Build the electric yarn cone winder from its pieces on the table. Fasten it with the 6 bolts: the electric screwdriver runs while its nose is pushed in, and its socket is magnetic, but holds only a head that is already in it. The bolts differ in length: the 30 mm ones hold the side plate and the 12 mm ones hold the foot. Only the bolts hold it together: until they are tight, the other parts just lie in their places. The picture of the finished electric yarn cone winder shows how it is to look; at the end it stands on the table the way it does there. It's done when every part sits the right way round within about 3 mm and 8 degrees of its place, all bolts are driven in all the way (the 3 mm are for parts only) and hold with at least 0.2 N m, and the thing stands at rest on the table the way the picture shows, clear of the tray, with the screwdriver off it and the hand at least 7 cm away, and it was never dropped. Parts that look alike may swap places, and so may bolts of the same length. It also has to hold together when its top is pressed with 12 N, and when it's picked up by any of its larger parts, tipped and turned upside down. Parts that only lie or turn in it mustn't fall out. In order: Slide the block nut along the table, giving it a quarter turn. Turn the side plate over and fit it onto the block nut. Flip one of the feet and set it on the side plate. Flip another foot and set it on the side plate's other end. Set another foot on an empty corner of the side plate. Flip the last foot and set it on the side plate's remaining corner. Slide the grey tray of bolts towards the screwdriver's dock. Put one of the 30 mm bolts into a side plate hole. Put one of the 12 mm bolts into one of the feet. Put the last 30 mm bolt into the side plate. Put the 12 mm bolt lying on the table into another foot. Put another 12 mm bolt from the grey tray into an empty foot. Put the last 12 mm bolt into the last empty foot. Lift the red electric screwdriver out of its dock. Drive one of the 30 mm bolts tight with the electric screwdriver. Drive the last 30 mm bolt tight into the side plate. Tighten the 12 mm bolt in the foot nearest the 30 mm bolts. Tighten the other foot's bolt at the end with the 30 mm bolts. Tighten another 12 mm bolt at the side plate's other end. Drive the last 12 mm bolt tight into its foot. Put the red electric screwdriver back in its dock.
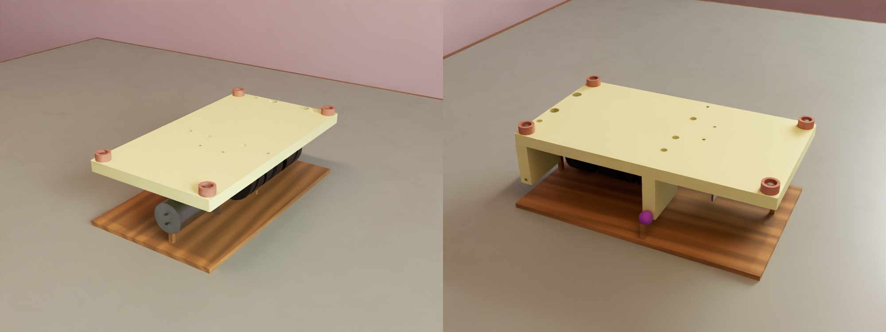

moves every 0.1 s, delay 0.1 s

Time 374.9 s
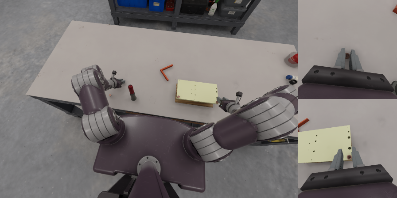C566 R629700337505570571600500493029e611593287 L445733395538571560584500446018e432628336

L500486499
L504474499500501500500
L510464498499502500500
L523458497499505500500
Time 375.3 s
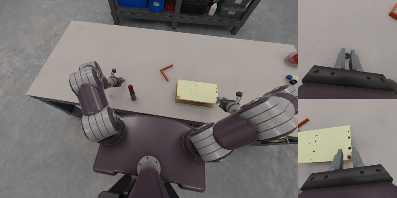C566 R629700337505570571600500493029e611593287 L447726395538571560584500446018e433622337

L536456496499508500500
L545455495499510501500
L548454495498511501500
L549456495498511500500
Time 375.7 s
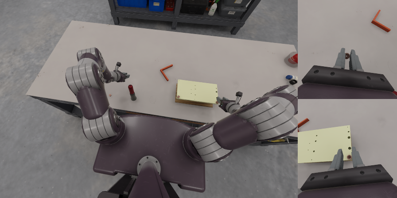C566 R629700337505570571600500493029e611593287 L461707393542572554578501438018e440603339

L548460495499511500500
L548466495499511500500
L548471495499511499500
L547478495499511499500
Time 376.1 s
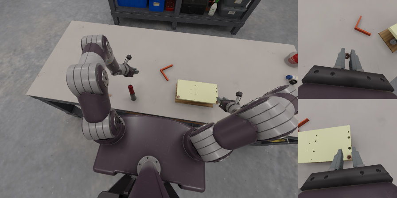C566 R629700337505570571600500493029e611593287 L481692392549574546568501427018e453587338

L547483494499510499500
L547486494500510500500
L546488495500511500500
L546490496500511499500
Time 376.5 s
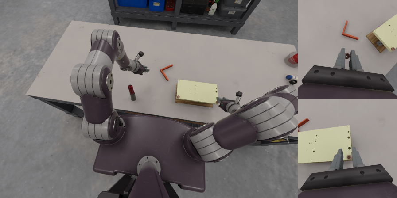C566 R629700337505570571600500493029e611593287 L504685389556575537555500416018e467580337

L546491495500510499500
L546492494500510499500
L546493494500510499500
L545498494500510498500
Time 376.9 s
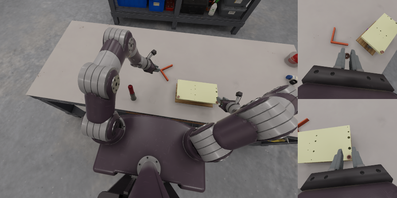C566 R629700337505570571600500493029e611593287 L523682387561574528542499409018e478580336

L545503495500510498500
L545509494500510498500
L545515494501510498500
L545521494501510498500
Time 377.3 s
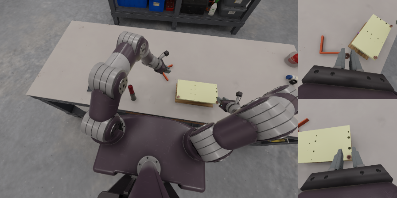C566 R629700337505570571600500493029e610593287 L543686385566573518528498404018e488587338

L545524495501510498500
L542526495501509498500
L537527496501507498500
L526527497501505498500
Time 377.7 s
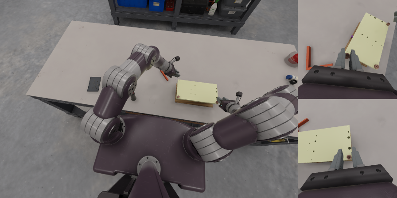C566 R629700337505570571600500493029e610593287 L559696383569572510516498401018e496599339

L514526498501503498500
L505522498
L500517499
L498509500
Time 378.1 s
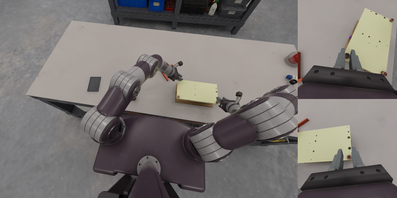C566 R629700337505570571600500493029e610593287 L565706383570571507512499401018e499613338

hold
hold
L499499499
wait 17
L499500499
L499502498
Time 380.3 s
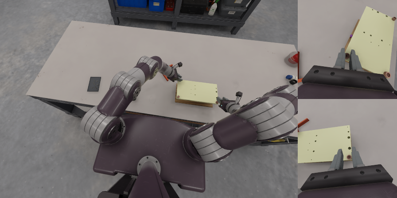C566 R629700337505570571600500493029e610593287 L565708383570571508512499401018e499616338

L499502498
L499502499
L499502499
L499502499
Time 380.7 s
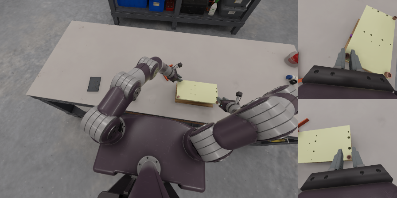C566 R629700337505570571600500493029e610593287 L565709383570571508512499401018e499617338

L499501499
L499501499
L499499499
hold
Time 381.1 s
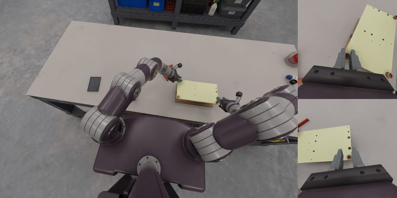C566 R629700337505570571600500493029e610593287 L565710383570571508512499401018e500618338

hold
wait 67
L499499499500500500515
L499499499500500500510
hold
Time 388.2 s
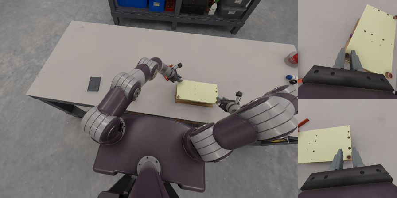C566 R629700337505570571600500493029e610593287 L565710383570571508512499401032e499618338

hold
L499495499
L499489499
L496480498
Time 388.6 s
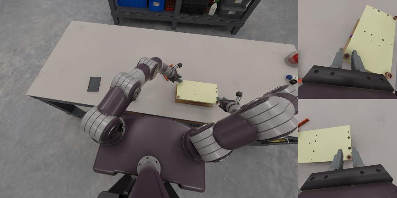C566 R629700337505570571600500493029e610593287 L565709383570571508512499401028e500617338

L492471498500499500500
L482464497499496501504
L471463495499494502500
L463461494499492503500
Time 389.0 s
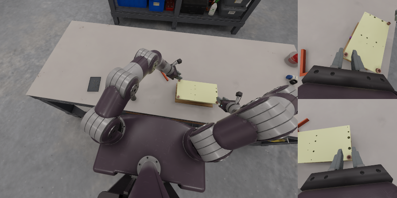C566 R629700337505570571600500493029e610593286 L560697382569571511516499401032e498605338

L460458494499491503500
L458455494498491502500
L458454493498491502500
L458456493499491502500
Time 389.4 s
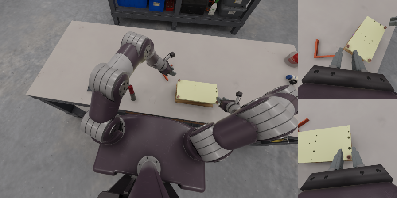C566 R629700337505570571600500493029e610593287 L544679380565573519530498404032e490582334

L458460493499491502503
L457467493498491502500
L456474493498491502496
L456482493499490502500
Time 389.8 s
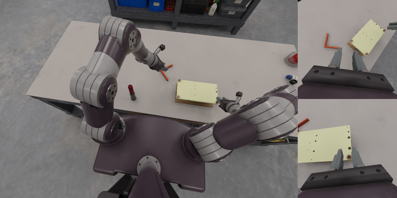C566 R629700338505570571600500493029e611593287 L524662378560575528544498410031e477561324

L457489494499490502500
L457495494499490502500
L457500494500491501500
L457503493500490501500
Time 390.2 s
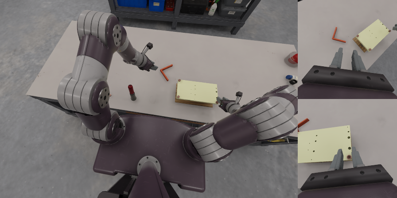C566 R629700338505570571600500493029e611593287 L507659375554576536556499417031e468556319

L456504493500490501504
L457504493500490501500
L457505493500490501497
L457506494500490501500
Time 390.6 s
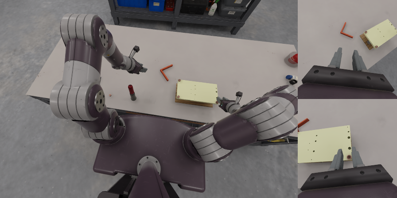C566 R629700338505570571600500493029e611593287 L492661373548577542566499425034e462555316

L457507494500490501500
L456510493501490500500
L456513493501490500500
L456519494501489500500
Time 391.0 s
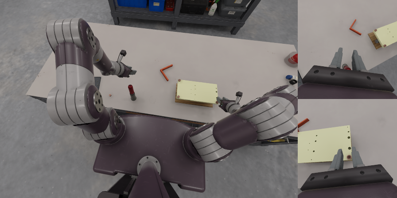C566 R629700338505570571600500493029e611593287 L474664371542576550576500435032e454557314

L456525494501489500505
L456533494501490500503
L456540494501490500500
L456547493502489500500
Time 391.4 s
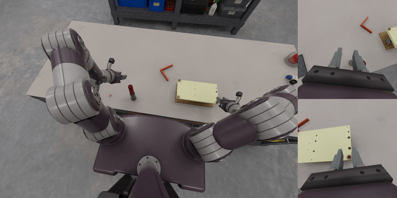C566 R629700338505570571600500493029e611593287 L456676369535575556585500447035e444565316

L456552493502489500500e467549510
L456555493502490500500
L456556493502490500500
L457553492502489500504
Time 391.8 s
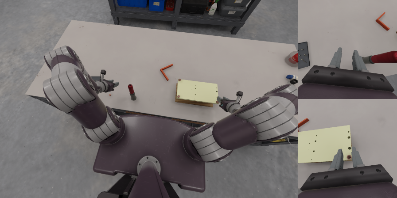C566 R629699338505570571600500493029e611592287 L438697366528573562591500459035e430584319

L458548492502489500500
L465542493502491500497
L475538494501494500500
L486531497501496501500
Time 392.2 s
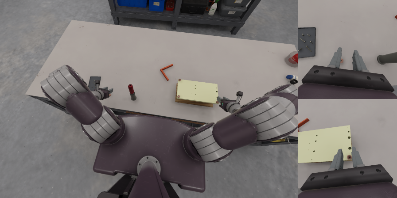C566 R629699338505570571600500493029e611592287 L422719364521571568596499472036e417610317

L494523498
L498513499
L500505499
hold
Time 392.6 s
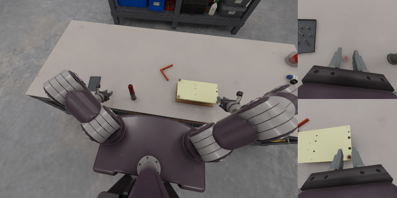C566 R629699338505570571600500493029e611592287 L421725364519570568596500473036e416616316

hold
hold
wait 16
L499502498
L499508498
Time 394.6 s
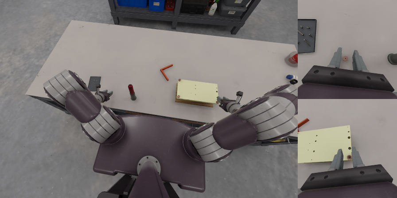C566 R629699338505570571600500493029e611592287 L421726364519571568596500474036e416617316

L499512497
L498513497
L498510498
L499505498
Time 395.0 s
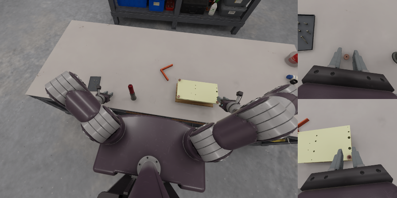C566 R629699338505570571600500493029e611592287 L420731363519570568596500473036e416621315

L500501498500500500464
hold
hold
hold
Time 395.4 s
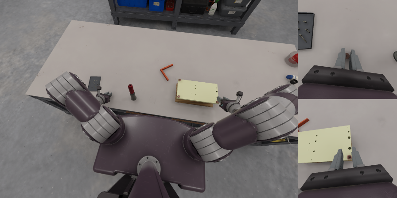C566 R629699338505570571600500493029e611592287 L420732363519570568596500473017e416623315

R497499500500497498500 L500496500
R492497500499492495500 L500490499
R483495502497483489500 L501480499500502501500
R473493504496473483500 L504467499500505503500
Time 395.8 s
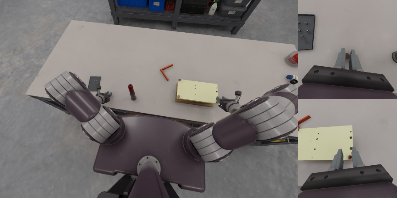C566 R627698338503571571600494501029e610591287 L420729363519571568596500473017e416621315

R465492505496465479500 L510457499501513508500
R462490506497461478500 L520451499502525515500
R462490506499459478500 L528448498503535520500
R462491505500459478500 L532446498505540523500
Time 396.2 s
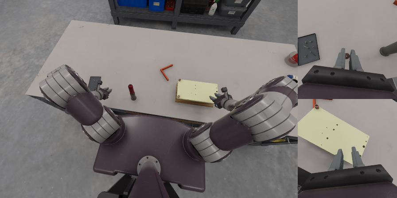C566 R613695341491575565580466549029e604586290 L426711362523573564585517451017e419603316

R462491505501459479500 L533447498506542522500
R461490505503458480500 L533450498507543521500
R461489505505457481500 L532454498508544520500
R461489505506457482500 L533460498510544518500
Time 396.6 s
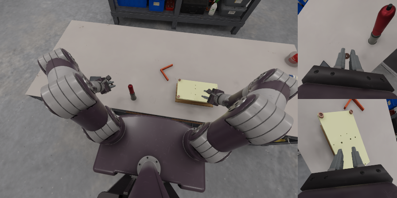C566 R594691343477579557517445582029e592580294 L441687362535578552525546415017e432577313

R462489506507458483500 L533466498511544517500
R462489506508457484500 L533472498512545516500
R462489506510457485500 L533475498513545515500
R462489506511457486500 L532478497514545513500
